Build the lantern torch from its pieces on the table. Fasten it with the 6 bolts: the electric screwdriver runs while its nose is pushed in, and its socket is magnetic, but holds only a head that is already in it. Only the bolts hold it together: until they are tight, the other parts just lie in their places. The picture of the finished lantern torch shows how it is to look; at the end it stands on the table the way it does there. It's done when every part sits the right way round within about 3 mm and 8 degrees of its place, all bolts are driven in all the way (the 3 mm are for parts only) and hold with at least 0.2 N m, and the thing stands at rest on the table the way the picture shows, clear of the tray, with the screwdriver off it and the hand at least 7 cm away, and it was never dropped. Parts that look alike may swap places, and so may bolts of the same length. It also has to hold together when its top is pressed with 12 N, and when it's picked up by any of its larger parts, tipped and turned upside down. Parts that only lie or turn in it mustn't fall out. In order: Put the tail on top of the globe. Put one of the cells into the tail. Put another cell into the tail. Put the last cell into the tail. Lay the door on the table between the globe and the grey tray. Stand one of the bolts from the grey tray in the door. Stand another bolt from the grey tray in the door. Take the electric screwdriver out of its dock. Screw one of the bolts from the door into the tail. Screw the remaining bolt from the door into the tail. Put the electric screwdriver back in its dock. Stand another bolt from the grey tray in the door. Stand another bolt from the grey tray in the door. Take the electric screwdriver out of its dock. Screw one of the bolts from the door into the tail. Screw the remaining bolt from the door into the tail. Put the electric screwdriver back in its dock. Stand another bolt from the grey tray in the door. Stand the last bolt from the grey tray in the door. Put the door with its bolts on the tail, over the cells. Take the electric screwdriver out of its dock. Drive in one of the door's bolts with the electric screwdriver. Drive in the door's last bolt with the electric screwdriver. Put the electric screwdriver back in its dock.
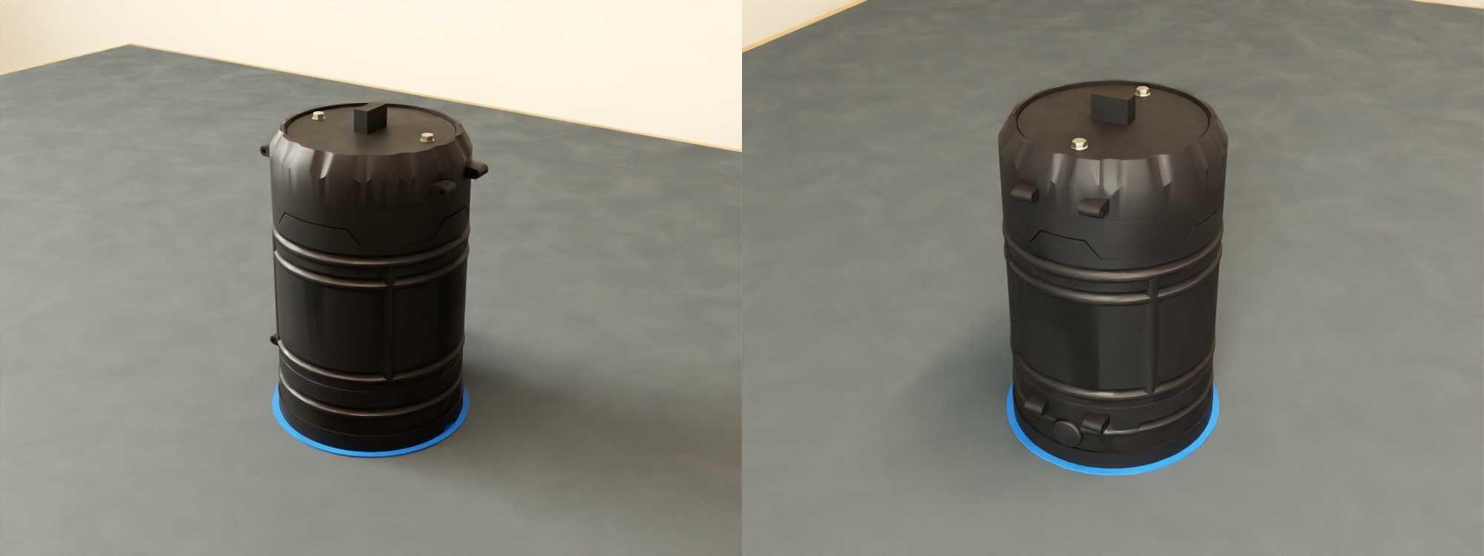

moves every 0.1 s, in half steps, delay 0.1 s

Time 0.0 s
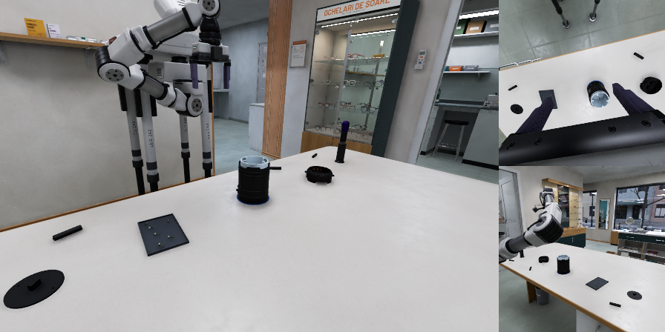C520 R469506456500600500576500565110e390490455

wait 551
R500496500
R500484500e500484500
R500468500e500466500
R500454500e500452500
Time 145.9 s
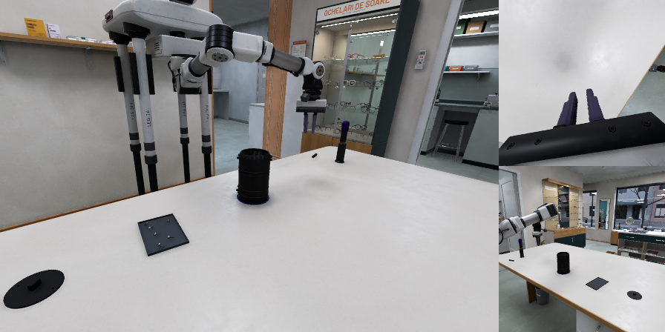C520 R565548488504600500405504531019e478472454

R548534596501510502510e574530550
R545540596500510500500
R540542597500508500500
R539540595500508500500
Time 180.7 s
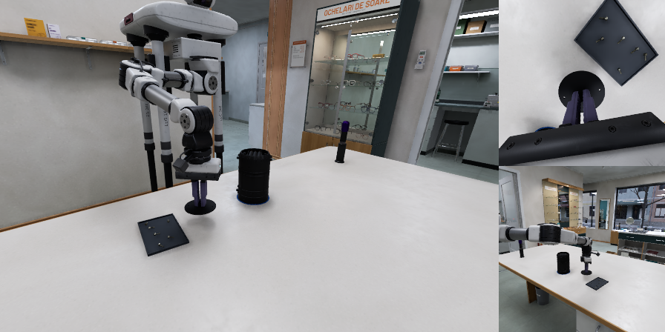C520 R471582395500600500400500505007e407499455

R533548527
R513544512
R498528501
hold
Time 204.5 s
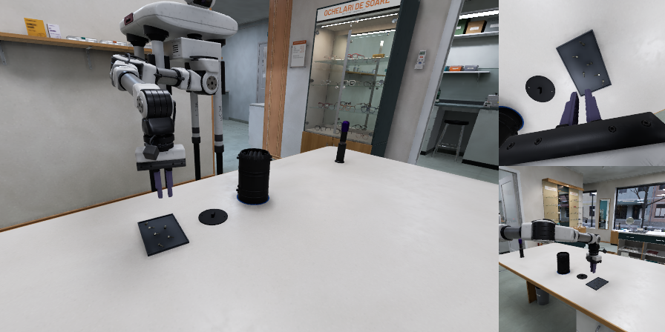C520 R448573386500600500407500465013e398495460

R499574472500512500500
R499568483
R500552494
R502528499
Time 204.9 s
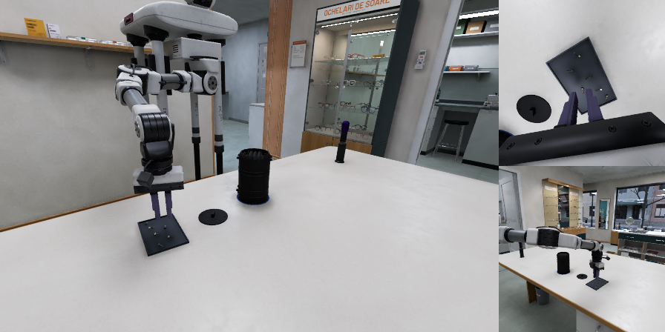C520 R448586381500600501404501472017e404503457

R500510500
hold
hold
hold
hold
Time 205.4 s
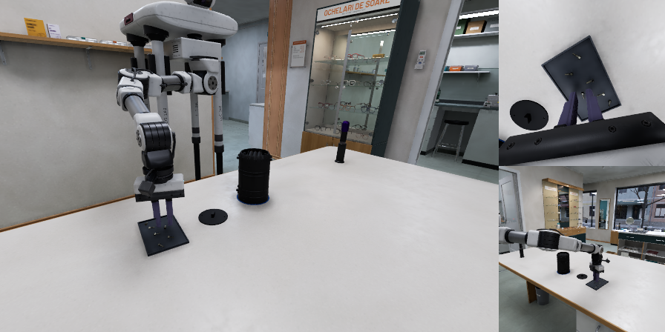C520 R448590381500600500404500472017e404505456

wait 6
R500502500500502500500
R499506498500506500500
R499510498500506500500
R500512500
R500512500
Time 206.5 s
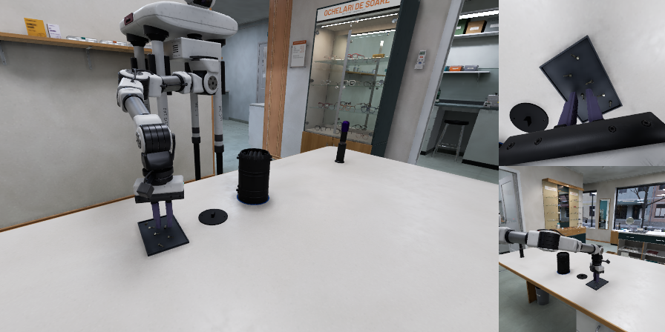C520 R448592381500600500403500475017e405506456

R500512500
R500512500
R501510502
R500510500
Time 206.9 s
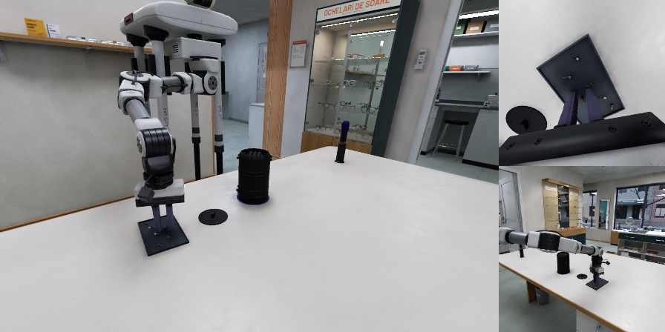C520 R448594381500600500403500475017e405507456

R500508500
R500500500
hold
hold
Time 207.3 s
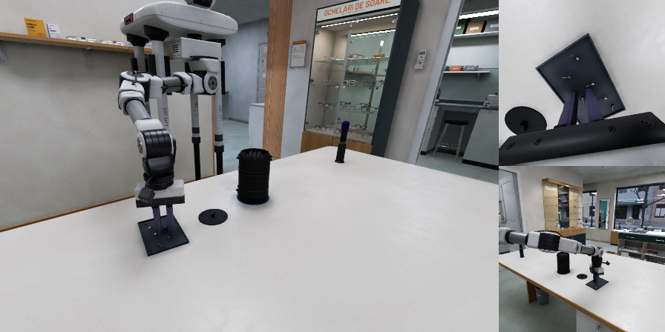C520 R448594381500600500403500475017e405507456

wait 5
R500502500
R502502499500500500497
hold
hold
hold
hold
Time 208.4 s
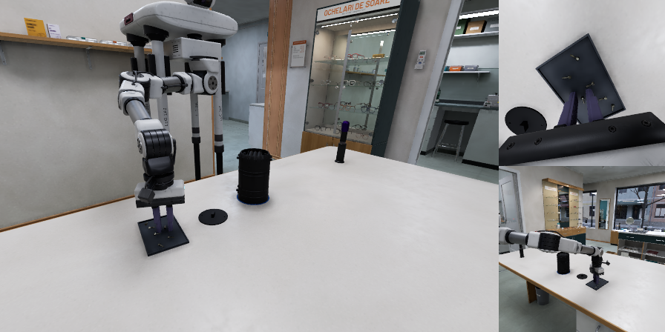C520 R448594381500600500403500475015e405507456

R500502500500500500497
hold
R500502500500500500497
hold
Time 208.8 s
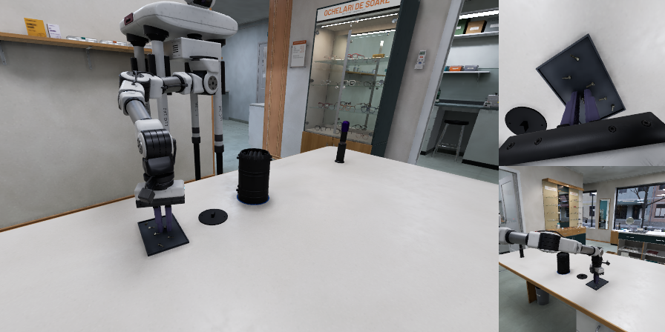C520 R448594381500600500403500475007e405507456

R500502500500500500497
hold
hold
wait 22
R502496499497500497500
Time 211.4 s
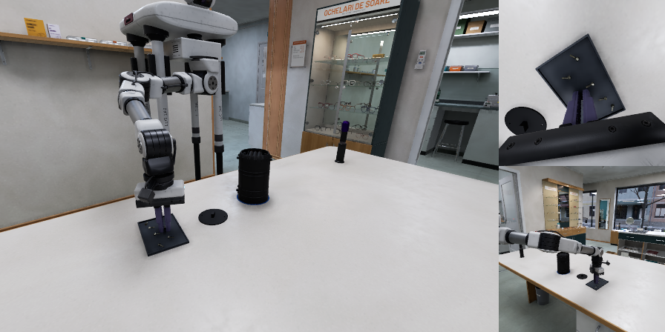C520 R448594381500600500403500475006e405507456

R505480496489494491500
R510460497477488483500
R525444505463482471500
R547442518452478465500
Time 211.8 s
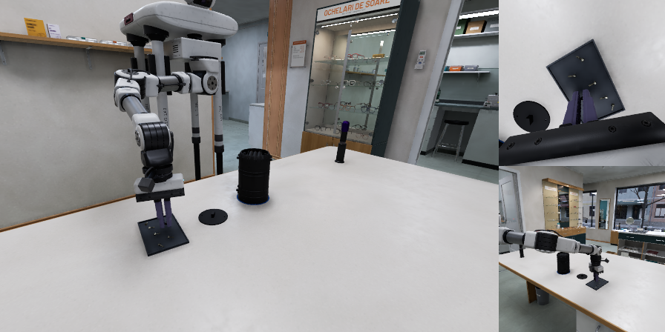C520 R450589380509599490405505469006e400506459

R570456533443474464500
R586474542440474464500
R592486553440476467500e440568575
R594488554439478468500
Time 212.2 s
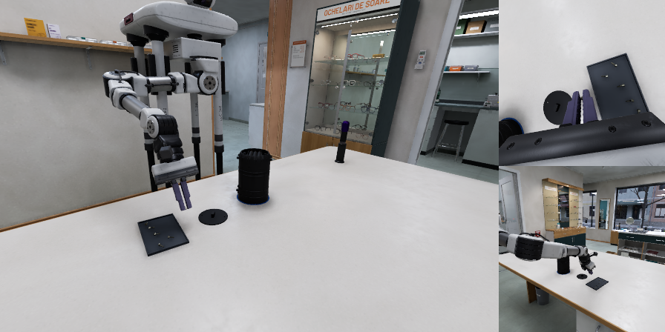C520 R466580389539580454416511447006e380511477

R595490556437480469500
R587498550441484474500
R567520529458490481500e526666577
R546540508474494488500e542636556
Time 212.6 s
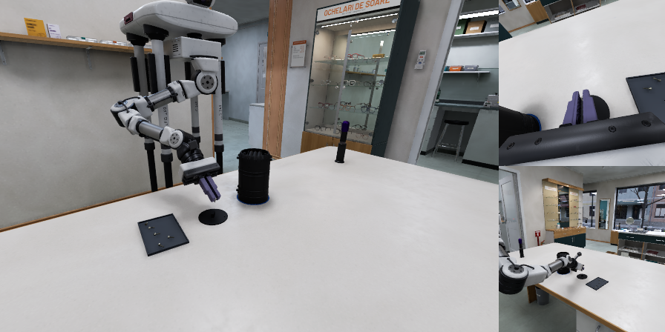C520 R482579398556551435423503436006e378534490

R527550495488498495500e543596535
R516540494e534560521
R505522496
R502508499
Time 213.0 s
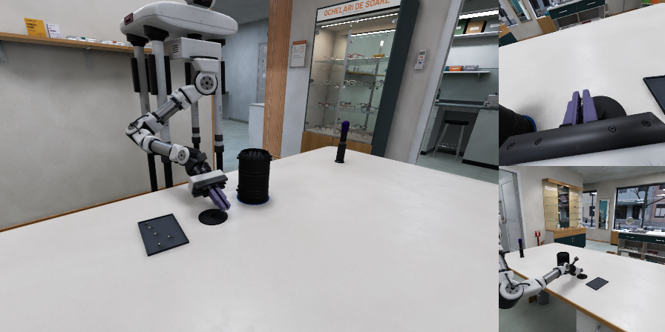C520 R487587397559543432424500435006e385555498

hold
R500502500
hold
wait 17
R498508501
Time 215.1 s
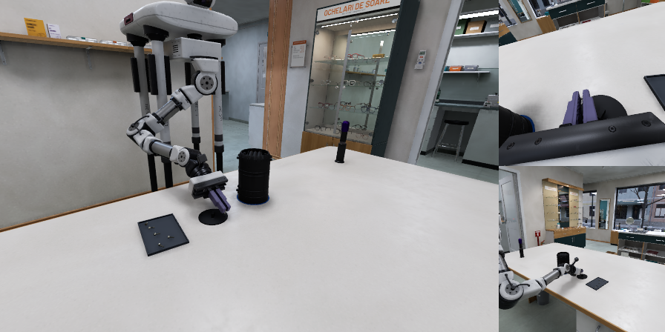C520 R487588397559544432424500435006e386556499

R496516501e506516513
R496518501
R500512500e510518512
hold
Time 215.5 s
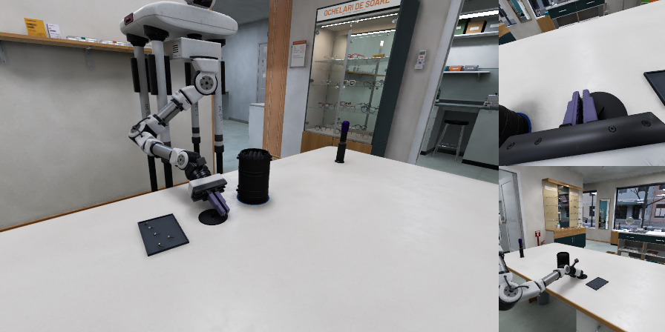C520 R487590397559543432424500435006e387558500

R502504499
R502504499
hold
R502504499
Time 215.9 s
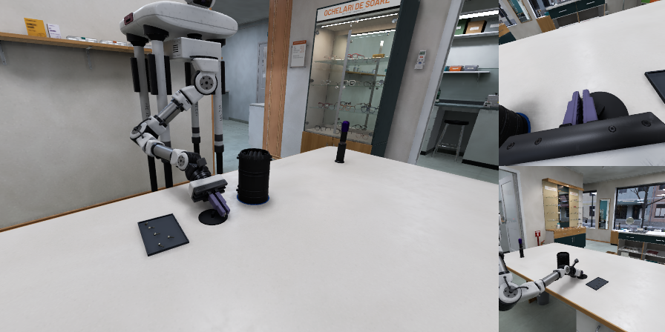C520 R487591397559543432424500435006e388559501

R502502499
R503502497
hold
hold
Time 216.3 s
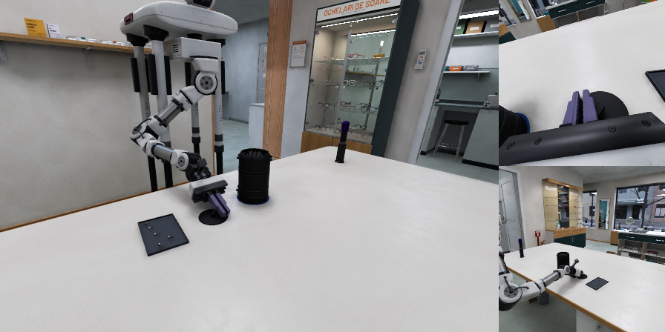C520 R487591397559544432424500435006e388559501

R501502502
hold
hold
hold
hold
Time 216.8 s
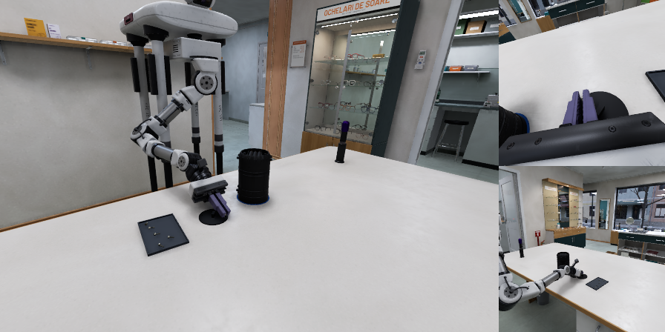C520 R487591397559543432424500435006e388560501

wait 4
R500502500500500500508
hold
hold
hold
R500500500
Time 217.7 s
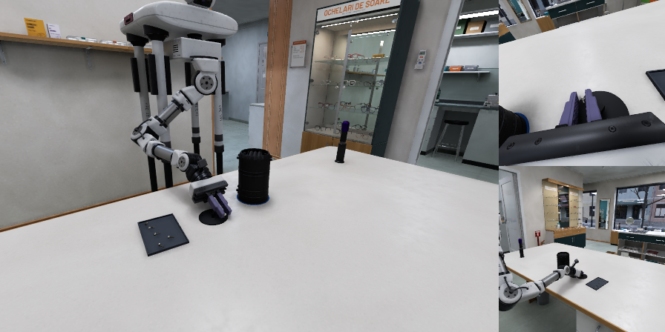C520 R487591397559543432424500435014e388560501

hold
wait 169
R498496501504502499500
R495486507516506497500
R491472511529512494500
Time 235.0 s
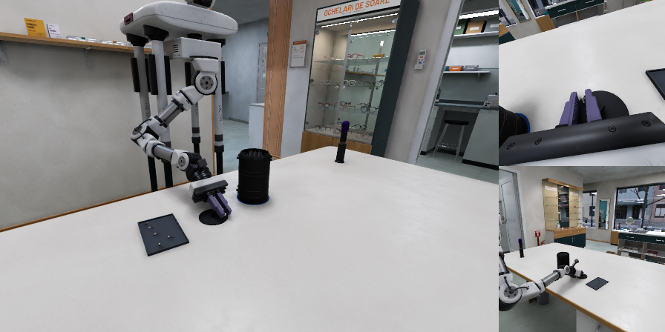C520 R487591397558545432423502436014e388560501

R485456513545522491500
R475450508558532488500
R459458492563540488500
R448472476565546490500e505460441
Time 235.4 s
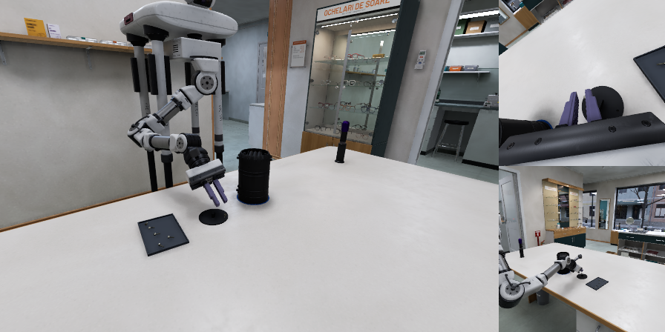C520 R483582399551562440415526455014e387556497

R438482461564550492500
R433486455561552495500
R431492453560556499500
R431496453557560502500
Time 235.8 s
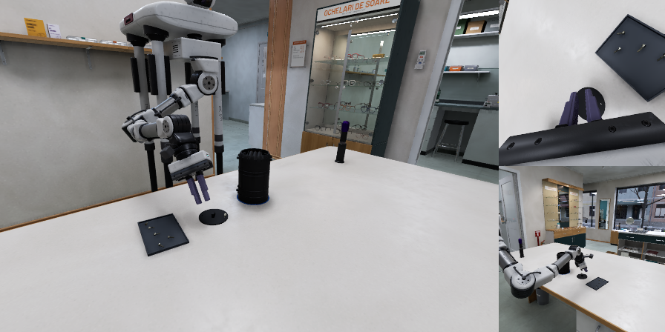C520 R470579391537583458409541502014e389548485

R431498453553562507500
R429502453549564511503
R427506454544566515500
R427512457541566517500
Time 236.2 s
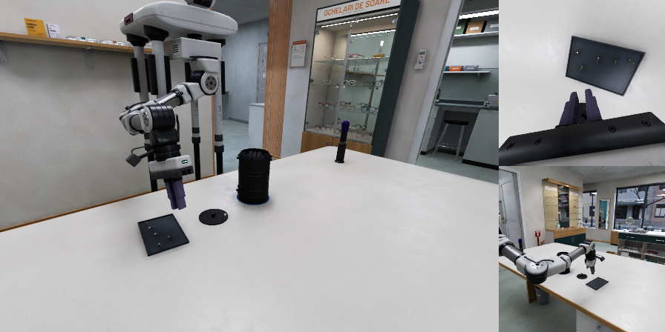C520 R456579382518596480420526554014e396537471

R434524462535562520500
R447538469527550519500
R470548481516528513500
R488544489505510506500
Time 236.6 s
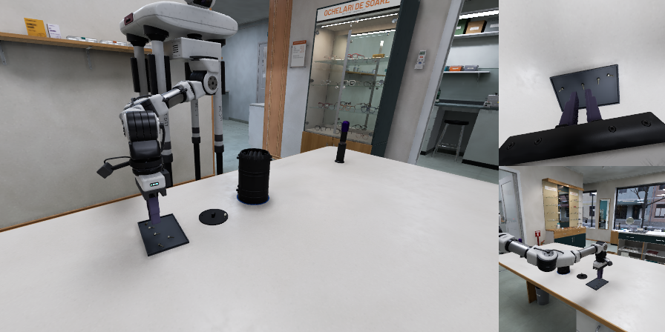C520 R444585374502600499447502585015e406529460

R497528497
hold
hold
hold
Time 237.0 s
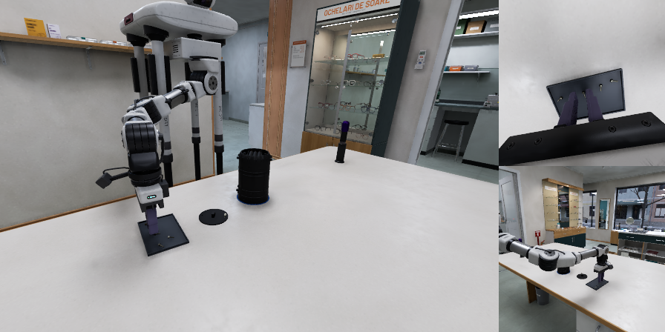C520 R443589374500600500448500586017e410530458

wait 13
R499502498
R497508500500498500500
R497514500500494500500
R497518500
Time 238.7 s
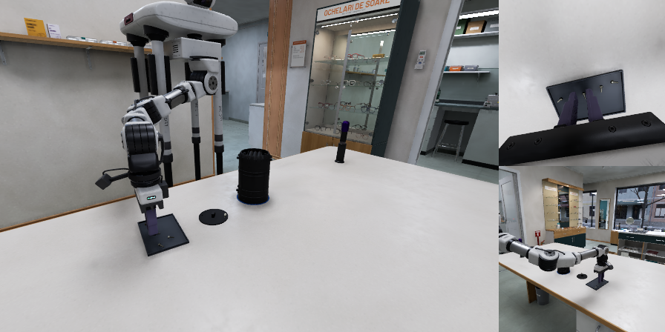C520 R442591374500600500447500585017e410530458

R498516501
R498512501
R500510500
R500508500
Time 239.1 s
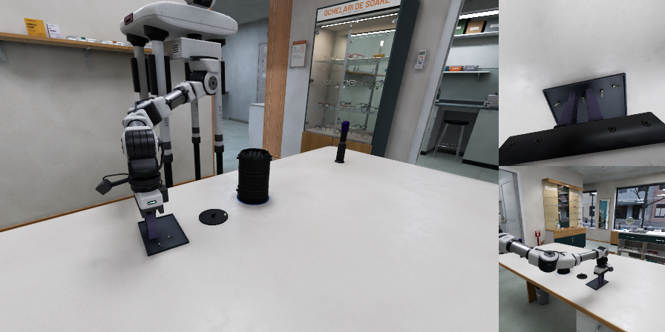C520 R442593374500600500446500584017e410531459

hold
R500502500
R500500500500500500497
hold
hold
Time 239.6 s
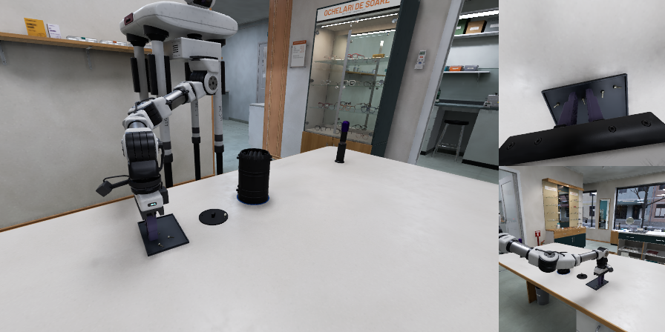C520 R442594374500600500446500584017e410532459

R500500500500500500497
hold
R500500500500500500497
hold
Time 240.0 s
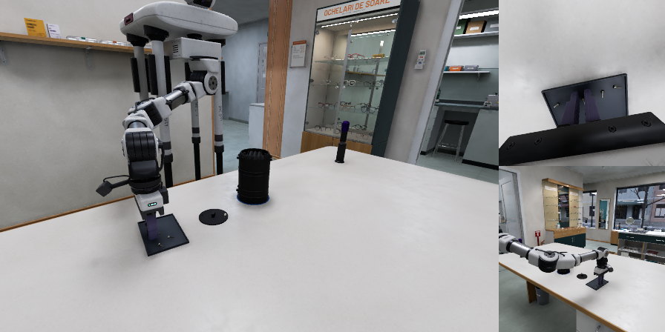C520 R442594374500600500446500584011e410532459

R500500500500500500497
hold
hold
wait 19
Re499492498
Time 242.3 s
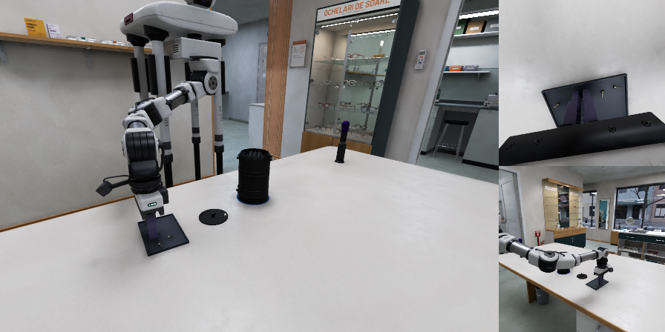C520 R442594374500600500446500584006e410532459

Re495482497
Re492474494
R502494499496494495500
R503484497491480492500
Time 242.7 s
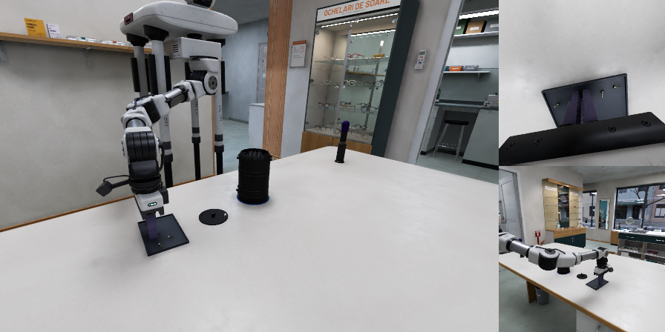C520 R442594374500600500446500584006e409529458

R507472499481464487500
R514464507470448483500
R523466517460438481500
R530476529456434482500
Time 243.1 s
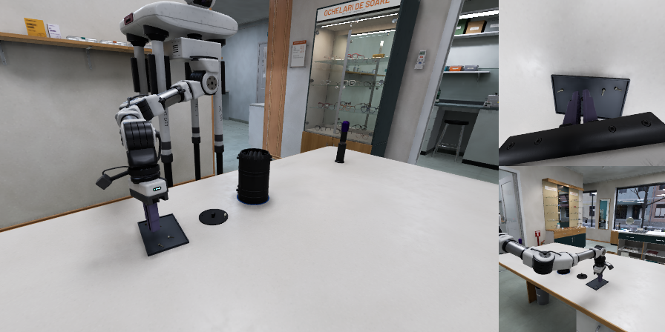C520 R445587375514597482422522558006e397530467

R537484537453434488500
R541488542450436490500
R542490543445438494500
R542490543442442497500
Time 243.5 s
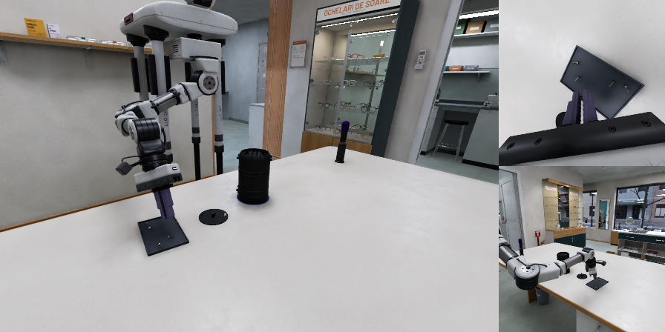C520 R452585382532587463409539514006e387537479

R543488545439446502500e468542583
R542486546437448506500
R540488547434452509500
R539488548433456510500
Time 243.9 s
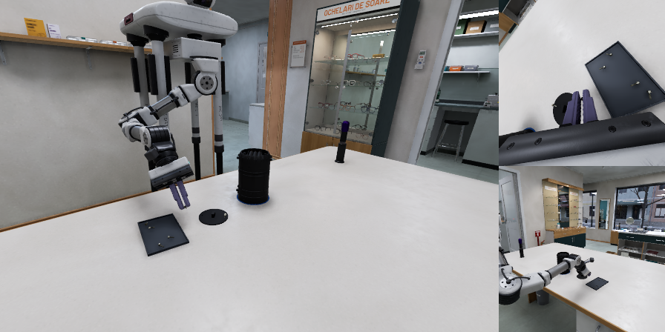C520 R461582391548568444412531463006e380546496

R539500540438464511500
R538522526448472510500e496514538
R530540511464482507500e499504511
R518546500
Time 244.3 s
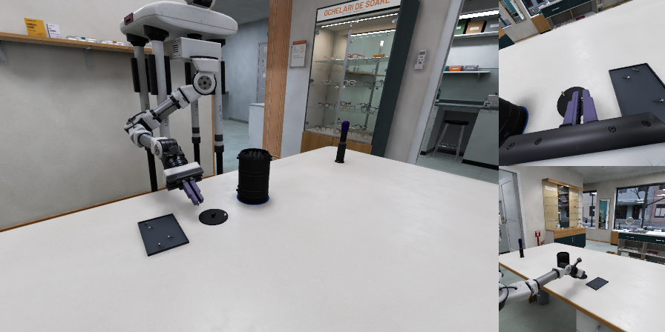C520 R469585399558544432424501435006e378552510

R509536495
R505520496
hold
hold
